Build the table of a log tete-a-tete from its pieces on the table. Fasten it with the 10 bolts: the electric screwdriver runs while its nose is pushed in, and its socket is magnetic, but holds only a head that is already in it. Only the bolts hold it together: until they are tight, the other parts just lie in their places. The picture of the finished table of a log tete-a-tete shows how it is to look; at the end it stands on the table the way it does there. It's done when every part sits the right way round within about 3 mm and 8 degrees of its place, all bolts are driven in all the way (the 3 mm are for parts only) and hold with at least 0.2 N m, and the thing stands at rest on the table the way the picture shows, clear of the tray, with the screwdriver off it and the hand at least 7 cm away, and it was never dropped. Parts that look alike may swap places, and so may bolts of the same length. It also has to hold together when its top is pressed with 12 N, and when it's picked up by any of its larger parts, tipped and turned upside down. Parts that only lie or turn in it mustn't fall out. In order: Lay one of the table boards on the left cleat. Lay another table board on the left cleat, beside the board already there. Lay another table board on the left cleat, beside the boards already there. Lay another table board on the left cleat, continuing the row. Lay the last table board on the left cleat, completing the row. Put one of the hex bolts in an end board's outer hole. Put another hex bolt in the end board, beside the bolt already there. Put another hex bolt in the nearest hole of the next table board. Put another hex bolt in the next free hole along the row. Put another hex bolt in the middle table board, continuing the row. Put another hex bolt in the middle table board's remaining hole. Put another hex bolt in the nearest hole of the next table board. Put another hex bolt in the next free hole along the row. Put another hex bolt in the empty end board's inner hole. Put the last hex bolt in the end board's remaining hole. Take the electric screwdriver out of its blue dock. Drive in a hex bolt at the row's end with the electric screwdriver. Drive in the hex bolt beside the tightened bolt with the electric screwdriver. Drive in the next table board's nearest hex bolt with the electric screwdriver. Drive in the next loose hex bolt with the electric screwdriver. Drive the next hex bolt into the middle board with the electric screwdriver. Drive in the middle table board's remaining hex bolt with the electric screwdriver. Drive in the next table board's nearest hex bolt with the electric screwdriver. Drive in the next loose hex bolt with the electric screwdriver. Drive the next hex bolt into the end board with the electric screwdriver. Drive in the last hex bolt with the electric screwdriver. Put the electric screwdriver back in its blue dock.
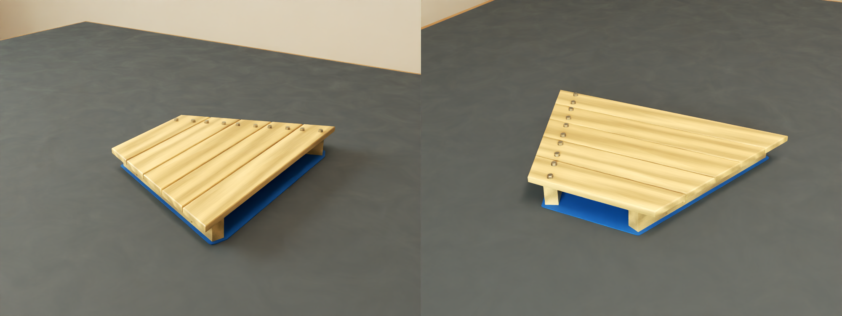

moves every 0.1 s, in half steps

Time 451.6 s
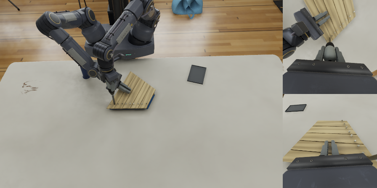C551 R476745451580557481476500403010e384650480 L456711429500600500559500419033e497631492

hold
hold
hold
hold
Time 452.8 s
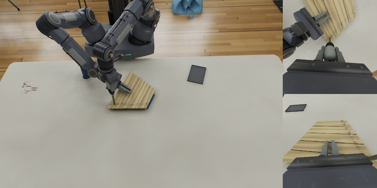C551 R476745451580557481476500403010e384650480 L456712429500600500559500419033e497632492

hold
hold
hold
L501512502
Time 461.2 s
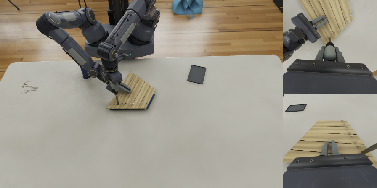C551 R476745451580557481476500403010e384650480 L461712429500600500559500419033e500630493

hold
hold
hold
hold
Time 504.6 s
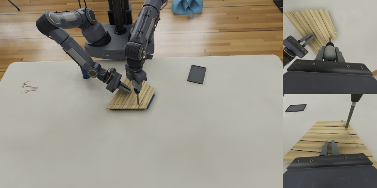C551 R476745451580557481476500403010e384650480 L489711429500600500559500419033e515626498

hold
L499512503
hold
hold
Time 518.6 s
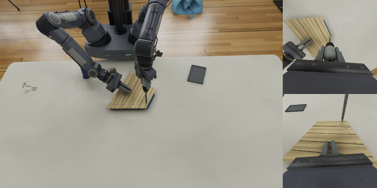C551 R477745450580557481476500403010e384650480 L500708428500600500559500419033e520624501

L501498502
L501508502
L499516503
L499516503
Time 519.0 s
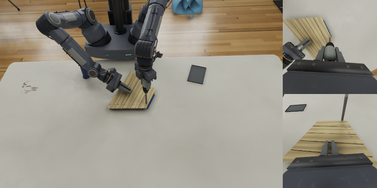C551 R477745451580557481476500403010e384650480 L500709428500600500559500419033e520625500

L499514503
hold
L501508502
L501508502
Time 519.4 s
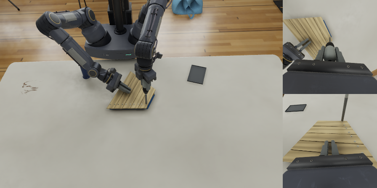C551 R477745451580557481476500403010e384650480 L500710428500600500559500419033e520625500

L502510504
hold
L502510504
hold
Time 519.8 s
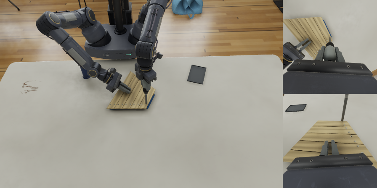C551 R477745451580557481476500403010e384650480 L500711429500600500559500419033e520625500

L501510502
hold
L499512503
hold
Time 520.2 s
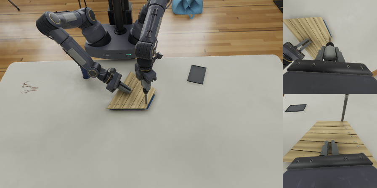C551 R477745451580557481476500403010e384650480 L499711428500600500559500419033e520625499

hold
L502510504
hold
L502512504
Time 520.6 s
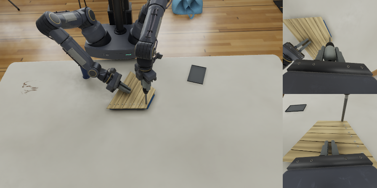C551 R477745451580557481476500403010e384650480 L500711428500600500559500419033e520625500

hold
hold
hold
hold
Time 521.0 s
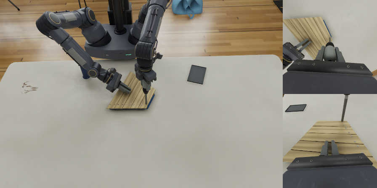C551 R477745451580557481476500403010e384650480 L500711428500600500559500419033e520625500

hold
hold
hold
hold
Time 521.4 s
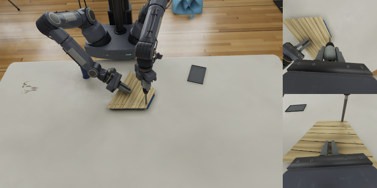C551 R477745451580557481476500403010e384650480 L500711428500600500559500419033e520625499

L501512502
hold
hold
hold
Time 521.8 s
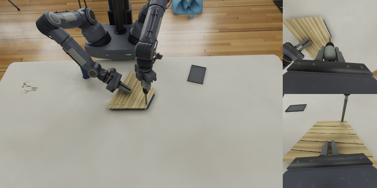C551 R476745451580557481476500403010e384650480 L500711428500600500559501419033e520626499

hold
hold
hold
L500512504
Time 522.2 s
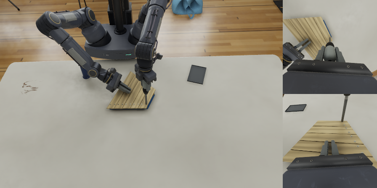C551 R477745451580557481476500403010e384650480 L500711428500600500559501419033e520626499

hold
hold
hold
hold
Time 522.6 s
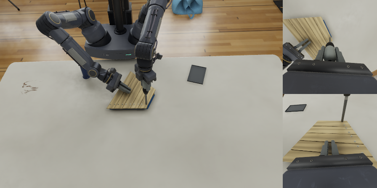C551 R477745451580557481476500403010e384650480 L499712429500600500559500419033e520625499

hold
hold
L501512502
hold
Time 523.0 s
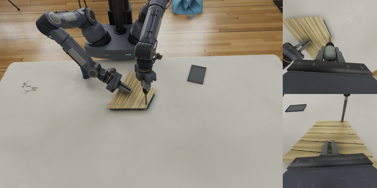C551 R477745451580557481476500403010e384650480 L500712428500600500559500419033e520625499

hold
hold
hold
hold
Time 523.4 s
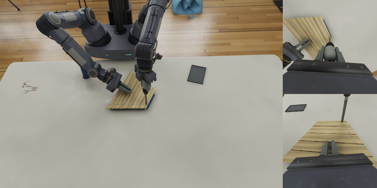C551 R477745451580557481476500403010e384650480 L500712428500600500560500420033e520626499

hold
hold
hold
hold
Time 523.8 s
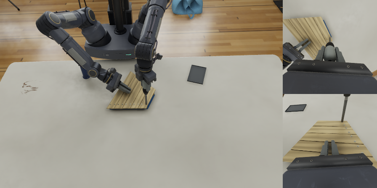C551 R477745451580557481476500403010e384650480 L500712428500600500559500419033e520626499

hold
hold
hold
hold
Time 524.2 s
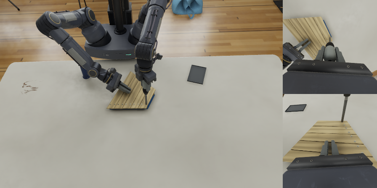C551 R476745451580557481476500403010e384650480 L500712428500600500559500419033e520626499

hold
hold
hold
hold
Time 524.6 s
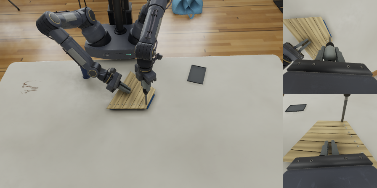C551 R477745451580557481476500403010e384650480 L500712428500600500559500419033e520626499

hold
hold
hold
hold
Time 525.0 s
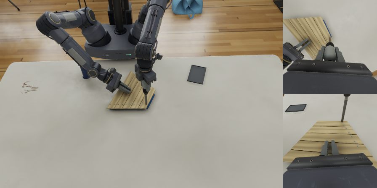C551 R476745451580557481476500403010e384650480 L500712428500600500559500419033e520626499

hold
hold
hold
hold
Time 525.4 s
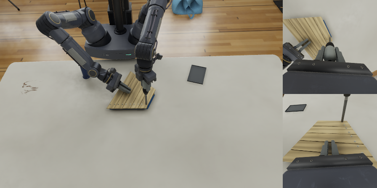C551 R476745451580557481476500403010e384650480 L500712428500600500559500419033e520626499

hold
hold
hold
hold
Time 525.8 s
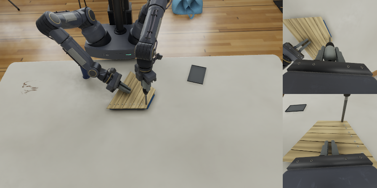C551 R476745451580557481476500403010e384650480 L500712428500600500559500419033e520626499

hold
hold
hold
hold
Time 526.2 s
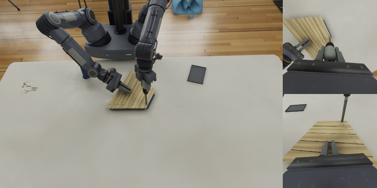C551 R476745451580557481476500403010e384650480 L500712428500600500559500419033e520626499

hold
hold
hold
hold
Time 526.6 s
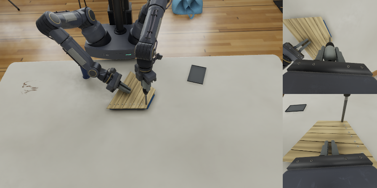C551 R477745451580557481476500403010e384650480 L500712428500600500559500419033e520626499

hold
hold
hold
hold
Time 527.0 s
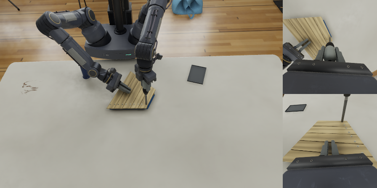C551 R477745451580557481476500403010e384650480 L500712428500600500559500419033e520626499

hold
hold
hold
hold
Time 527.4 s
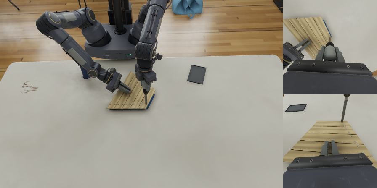C551 R477745451580557481476500403010e384650480 L500712428500600500559500419033e520626499

hold
hold
hold
hold
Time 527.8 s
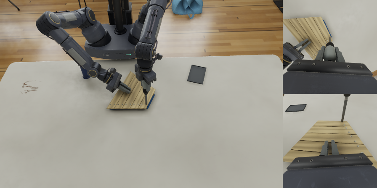C551 R477745451580557481476500403010e384650480 L500712428500600500559500419033e520626499

hold
hold
hold
hold
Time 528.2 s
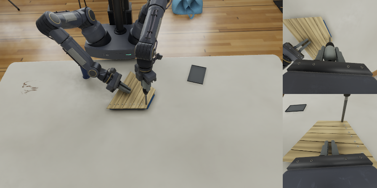C551 R477745451580557481476500403010e384650480 L500712428500600500559500419033e520626499

hold
L502506504
L502496504
L502486504
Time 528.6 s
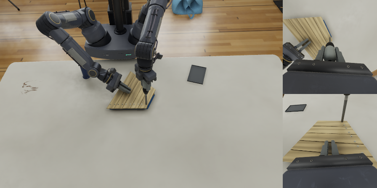C551 R477745451580557481476500403010e384650480 L500711428500600500559500419033e520625500

L498472505
L493454508
L477442516
L458444528
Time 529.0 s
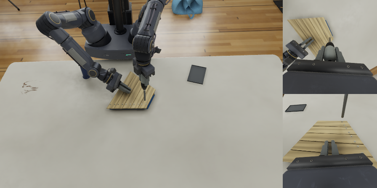C551 R477745450580557481476500403010e384650480 L497702431500600500559500419033e519623503

R499496503 L437448539
R499490503500500500540 L422456546
R492478502 L419458552
R479468502 L418454555
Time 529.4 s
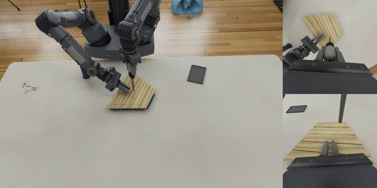C551 R476743450580557481476500403010e384648482 L483694439500600500559500419033e515617509

R457464504 L421454556
R436466506 L421458556
R418466506 L419456557
R406466505 L419454557
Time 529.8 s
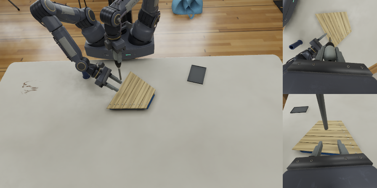C551 R460734451580557480476500403050e379638490 L463683453500600500559500419033e510613515

R403468502 L420460554
R399472499 L418470555
R399474499 L418484555
R399474499 L415494554
